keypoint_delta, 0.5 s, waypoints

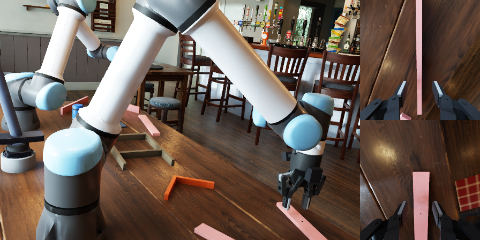R 363 429 833, -1 100 0, 97 1 24, 50. L -255 410 1847, -1 100 0, 55 0 84, 50. Camera 1239, 3 27 96, 100 -10 0

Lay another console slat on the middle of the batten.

R503523500501500500501499500 L500500500
